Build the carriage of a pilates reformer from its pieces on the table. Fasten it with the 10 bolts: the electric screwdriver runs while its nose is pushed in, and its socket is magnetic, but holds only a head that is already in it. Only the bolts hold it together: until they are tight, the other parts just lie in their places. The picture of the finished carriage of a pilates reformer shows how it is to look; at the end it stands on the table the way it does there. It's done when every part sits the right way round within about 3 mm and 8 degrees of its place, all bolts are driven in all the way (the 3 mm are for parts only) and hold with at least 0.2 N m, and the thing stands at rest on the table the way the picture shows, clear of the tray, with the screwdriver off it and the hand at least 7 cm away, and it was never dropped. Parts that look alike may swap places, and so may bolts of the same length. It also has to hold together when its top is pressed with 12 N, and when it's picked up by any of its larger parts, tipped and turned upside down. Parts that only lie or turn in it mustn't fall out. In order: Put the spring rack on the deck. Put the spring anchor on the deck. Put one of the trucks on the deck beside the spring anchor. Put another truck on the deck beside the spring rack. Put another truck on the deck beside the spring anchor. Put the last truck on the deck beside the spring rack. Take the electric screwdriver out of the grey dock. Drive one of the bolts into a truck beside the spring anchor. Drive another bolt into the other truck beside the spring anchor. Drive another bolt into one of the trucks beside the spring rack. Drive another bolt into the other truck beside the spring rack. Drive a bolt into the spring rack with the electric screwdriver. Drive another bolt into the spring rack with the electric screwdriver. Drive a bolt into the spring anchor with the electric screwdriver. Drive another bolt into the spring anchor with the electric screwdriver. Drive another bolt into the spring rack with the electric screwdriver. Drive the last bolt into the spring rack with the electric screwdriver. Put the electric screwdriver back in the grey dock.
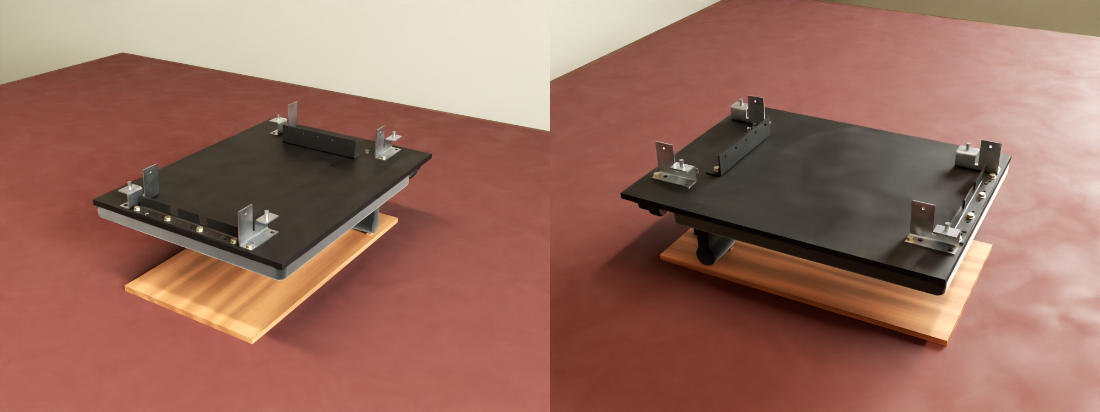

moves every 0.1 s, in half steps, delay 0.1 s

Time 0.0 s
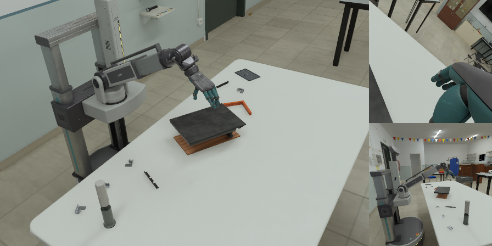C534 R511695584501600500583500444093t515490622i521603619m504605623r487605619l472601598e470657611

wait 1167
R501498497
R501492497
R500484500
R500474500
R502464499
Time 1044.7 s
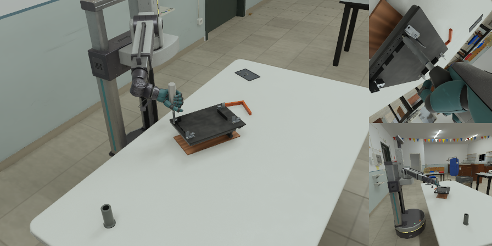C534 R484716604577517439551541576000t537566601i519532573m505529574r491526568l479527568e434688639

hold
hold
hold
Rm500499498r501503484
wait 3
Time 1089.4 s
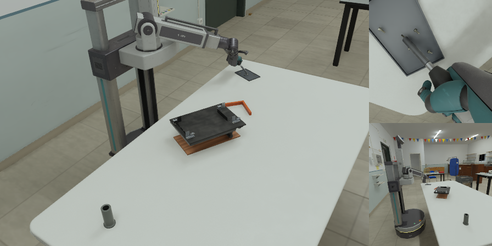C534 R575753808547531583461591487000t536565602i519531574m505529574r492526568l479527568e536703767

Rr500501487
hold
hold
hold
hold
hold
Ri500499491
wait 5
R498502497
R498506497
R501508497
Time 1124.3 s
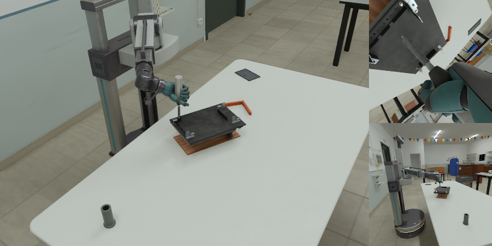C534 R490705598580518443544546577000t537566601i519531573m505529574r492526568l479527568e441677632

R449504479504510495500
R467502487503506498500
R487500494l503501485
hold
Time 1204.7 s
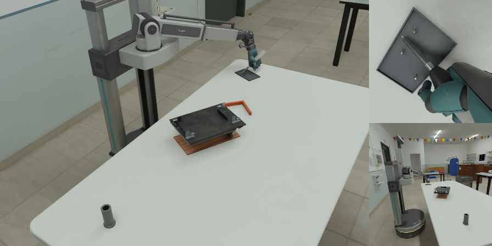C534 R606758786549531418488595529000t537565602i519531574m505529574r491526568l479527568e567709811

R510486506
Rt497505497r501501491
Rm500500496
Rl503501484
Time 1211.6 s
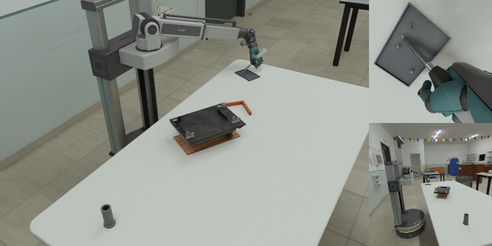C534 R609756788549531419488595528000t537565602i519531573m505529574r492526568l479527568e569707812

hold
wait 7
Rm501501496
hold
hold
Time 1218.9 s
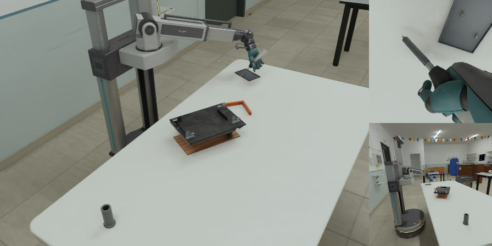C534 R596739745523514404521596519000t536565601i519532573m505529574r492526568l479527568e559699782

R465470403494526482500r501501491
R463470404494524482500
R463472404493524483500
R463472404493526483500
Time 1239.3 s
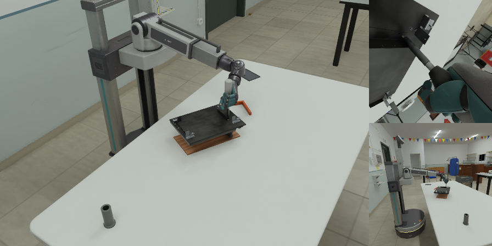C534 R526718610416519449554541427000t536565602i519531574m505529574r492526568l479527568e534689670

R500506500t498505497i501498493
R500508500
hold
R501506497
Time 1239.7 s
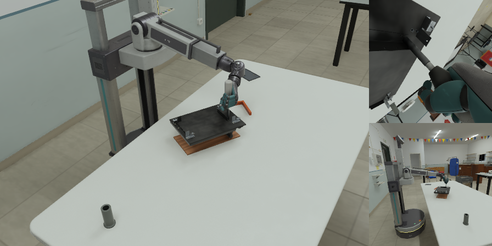C534 R526719610416519449555541427000t536565602i519531574m505529574r492526568l479527567e534690670

Ri501499492
R502506499
R502506499m501500496
hold
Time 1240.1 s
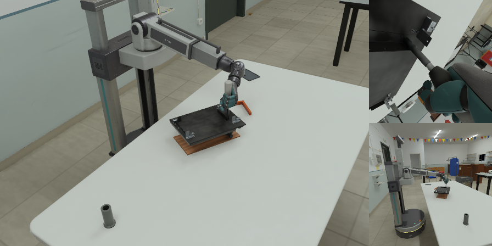C534 R526720610417520449555541427000t536565602i519531574m505529574r492526568l479527567e534690670

R502506499
Rt498506497l503501486
R502506499
hold
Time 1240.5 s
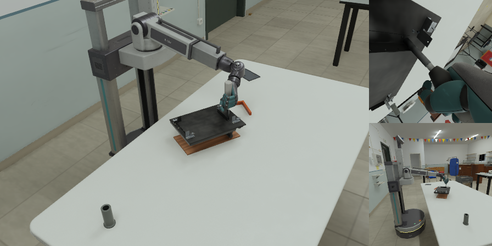C534 R526720610417520449555541427000t536565602i519531574m506529574r492526568l479527567e534691670

R502508499
hold
hold
Rm500500497
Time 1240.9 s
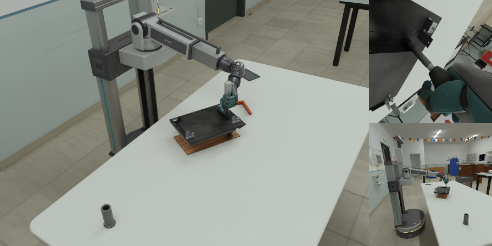C534 R526720610417520449555541427000t537565602i519531574m506529574r492526568l479527567e534691670

Rl504501486
R502506499i500499492
R502508499l504502485
hold
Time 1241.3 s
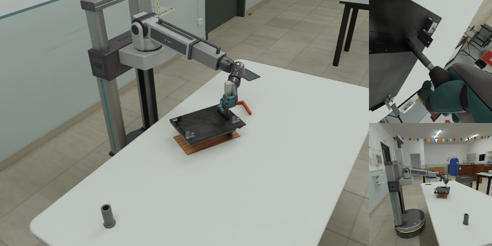C534 R526720610417520449555541427000t537565602i519531574m506529574r492526568l479527568e534691670

Rt498507496
hold
hold
hold
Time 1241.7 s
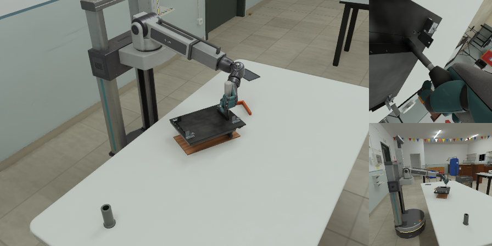C534 R526721610417520449555541427000t537565602i519531573m506529574r492526568l480527567e534691670

R502508499
Ri501499493
hold
Rt497507496l503501486
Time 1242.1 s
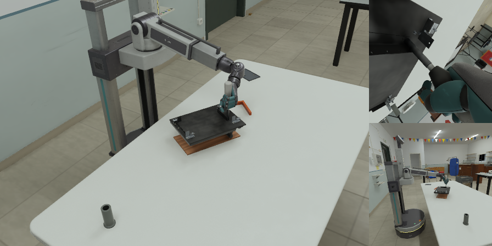C534 R526721610417520448555541427000t537565602i519532574m506529574r491526568l480527568e534691670

hold
hold
R501508497m500499496r501501491
hold
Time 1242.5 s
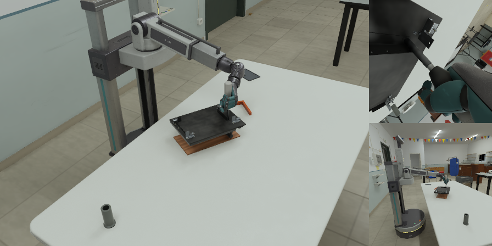C534 R526721610417520449555541427000t536565602i519532574m506529574r491526568l479527568e534691670

hold
hold
hold
hold
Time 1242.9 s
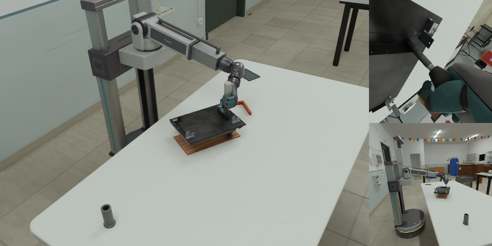C534 R526721610417521449555541427000t536566601i519532574m505529574r492526568l479527568e534691669

hold
Ri500499492m500500496
hold
Rt498507495
hold
hold
hold
hold
Ri501499492
Rr500501490l503501486
Rt497506497
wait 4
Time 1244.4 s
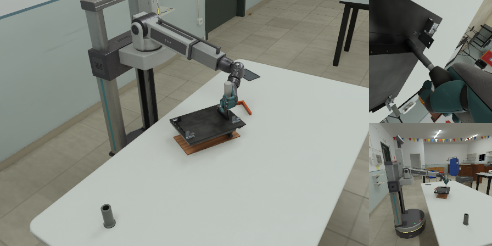C534 R526721610417521449555541427000t536565602i519532574m505529574r492526568l479527568e534691669

hold
Rm500501497
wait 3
Rt498506497
hold
hold
Rt498506496m501500496
Rl503501485
R503506498
R502504499
R502500499i501498492m500499496
R502500499
R502498499
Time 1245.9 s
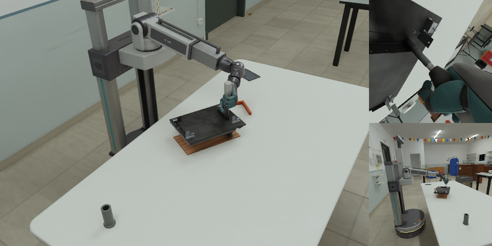C534 R526720610417520449555541427000t537565602i519531574m506529574r492526568l479527567e534691670

R502496499
R502496499
R502494499l503501486
R502490499
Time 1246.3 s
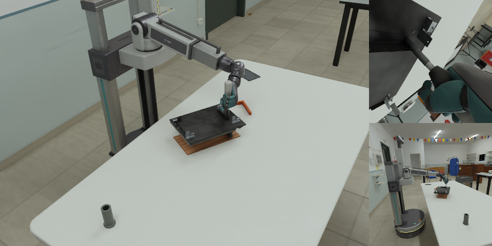C534 R526720610416519449555541427000t537565602i519531574m506529574r492526568l479527568e534691670

R502486499
R502484499
R503478501i500499492
R502470503
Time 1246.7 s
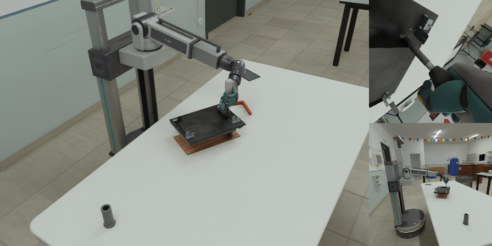C534 R526717610416519448554541427000t537565602i519531574m506529574r492526568l479527568e534689670

R502458508m500500497
R501456518
R503468537
R501484550
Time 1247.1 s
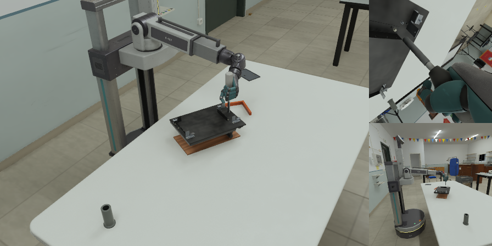C534 R527709613417519448555541427000t537565602i519532573m506529574r492526568l479527568e534682672

R499492542
R499494526
R500498512
hold
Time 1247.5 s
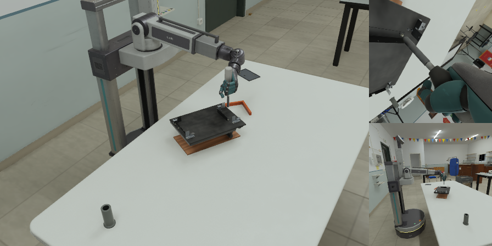C534 R527707621417519448555541427000t537565602i519532573m506529574r492526568l479527568e534680680

hold
hold
hold
Rl504501485
hold
hold
Rl503501485
hold
hold
hold
Rm500500496
hold
hold
hold
hold
hold
hold
Ri500498492
hold
hold
hold
hold
hold
hold
hold
Ri501498493
hold
hold
hold
hold
hold
hold
hold
Rm500500497
hold
hold
Rt497506497i500499492
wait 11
Rr501501490
hold
Rl502501485
hold
hold
Rr500501490
Rt498506496
hold
Rm500499496l503501485
hold
hold
hold
hold
Rl503501485
hold
hold
hold
Rm500500497
hold
hold
Rt497506497i501498492
hold
Rl504501485
hold
hold
Rr500501490l503501485
hold
hold
hold
hold
hold
hold
hold
hold
Rt498506496
hold
hold
hold
hold
hold
Ri500499492m501501496
hold
hold
Rm500500496
hold
hold
hold
hold
hold
hold
Ri500498493l503501485
Rm500499496
hold
hold
Rt497506497
hold
hold
hold
hold
hold
hold
Ri501499492
hold
hold
hold
Rm499500497
hold
hold
hold
Rl502500485
Rm500500497
hold
Rm501500496l503501485
hold
hold
Rl503501485
hold
hold
hold
Rl504501485
Rt498506497
hold
Rl503501485
Rt498506496l504501484
hold
Rl503501484
Ri500498493
hold
hold
Rm500499497
hold
hold
hold
hold
hold
Rt497506497
R504500507503498501500
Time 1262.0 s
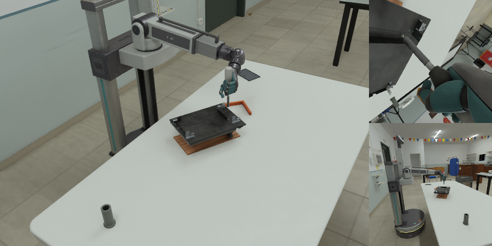C534 R527708621416519448554541427000t537565602i519531574m506529574r492526568l479527568e534680680

R509502520504496502500m500500496
R518508538506494503500
R526514557509490504500
R533518573513488506500
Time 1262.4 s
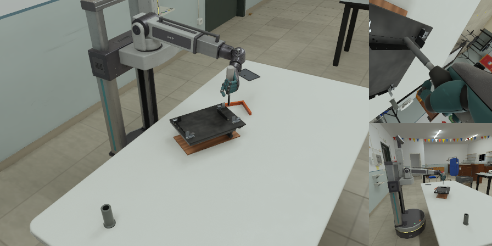C534 R530709627418518446556545430000t537565602i519531574m506529574r492526568l479527568e535681684

R538522586515486510500i500499492
R542524593515484510500
R544522597515484510500
R542522596515486510500l503501485
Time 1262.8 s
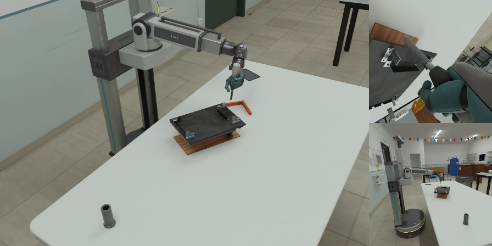C534 R538714646423517438559555442000t536565602i519532573m506529574r492526568l479527567e538683699

R542524596517486509500
R543526595517486509500
R545528594517486509500
R543528595515486510500i501498492
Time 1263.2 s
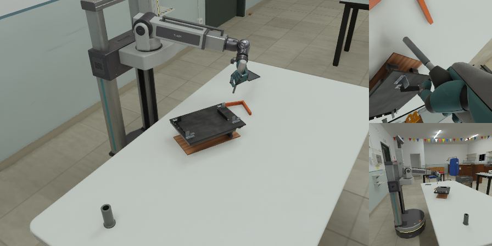C534 R548719666429518431561565454000t536565602i519532573m506529574r492526568l479527568e544685716

R542528596515486510500m500500497
R543528595517486509500
R542528593517486509500
R542528593517486509500t498506496
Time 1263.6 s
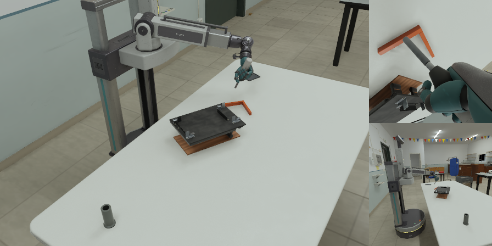C534 R557725687436519425559574468000t536565602i519531574m505529574r492526568l479527568e550688732

R542528593517486509500
R542528593515486510500
R542530593514486508500
R542530593516486507500
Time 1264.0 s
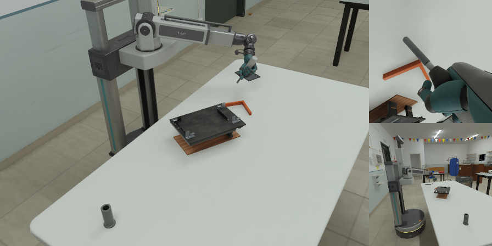C534 R567731707443521421556581482000t537565602i519531573m505529574r492526568l479527568e557691748

R543528595517486509500
R542526593515486510500
R541528594515486510500
R538528594516488507500
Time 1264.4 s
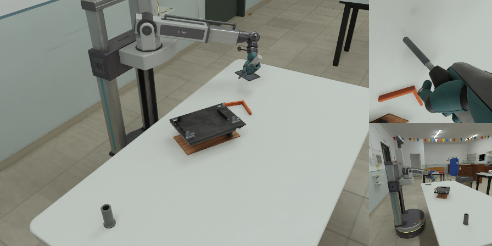C534 R576738727450525417551586495000t537565602i519531573m505529574r492526568l479527568e564694763

R540530593516488507500
R540530593516486507500
R540530593514486508500t497506497
R536526586514488508500
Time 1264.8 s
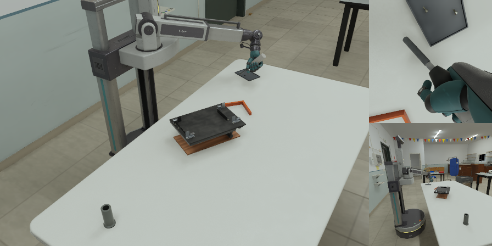C534 R584745748457529415545589508000t537565602i519531574m505529574r492526568l479527568e572698779

R531524577513490506500
R523520560512492505500
R518514543509494504500
R511506524505496501500
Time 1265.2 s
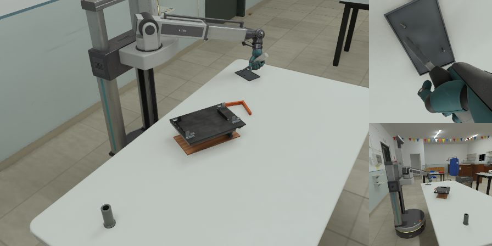C534 R590750763461533414539591517000t537565602i519531574m505529574r492526568l479527568e578701792

hold
Ri500499492
R501498497
hold
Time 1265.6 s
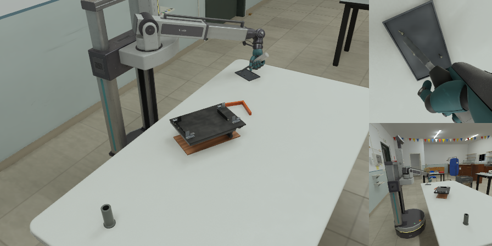C534 R591750765462534414538591519000t536565602i519532573m505529574r492526568l479527568e580702794

Rm500501497
hold
hold
hold
hold
Rm500500497l503501484
hold
hold
Rm500499496
hold
hold
hold
Rt498506496
Ri501498493
hold
hold
hold
hold
Rm501500497
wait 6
Rm500500497
hold
Ri500499492
hold
Rr501500489
hold
Rm499499497
hold
hold
Rr500501490l504501484
Rm500500497
hold
hold
Rm501500497
Rt497506497i501498492
hold
hold
Rl503501485
hold
hold
hold
Rm500500497
hold
hold
hold
hold
hold
Rt498506497r500502490
hold
Ri500498492
hold
hold
hold
Rr500501490l503501485
Rt497506496
hold
hold
hold
hold
hold
Rm499500497
hold
hold
hold
Rm500500497
hold
Rm501500497
Ri501499492
hold
R499502498
R497506499
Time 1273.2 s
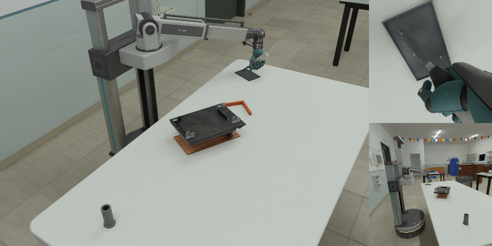C534 R591750765462534414538591519000t536565602i519531573m506529574r492526568l479527568e580702794

R496508498
R496508498504502500500
hold
hold
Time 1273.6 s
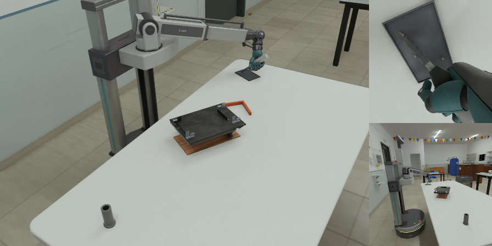C534 R591753765461534414538591519000t536565602i519532573m506529574r492526568l479527568e579703794

Rr501500490
Rt498506497
hold
hold
Rt498506496
hold
Rm500500496r500501490
hold
hold
Ri500498492
hold
hold
hold
hold
hold
Rm500500497
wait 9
Rt497506497
hold
hold
hold
Rl503501484
hold
hold
Rr500501490
hold
Ri500499493
hold
hold
hold
hold
hold
hold
Ri501498493
hold
R500500500501498497500
R496504505501496497500
R495506507499494498500
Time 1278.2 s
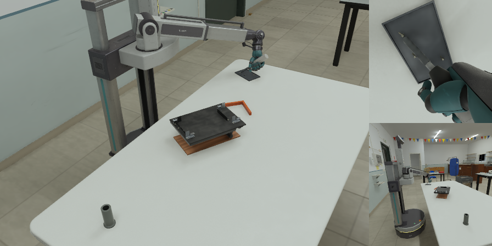C534 R591753765462534414538590519000t536565602i519531574m505529574r492526568l479527567e579703794

R496502505
R498500501502498499500
hold
hold
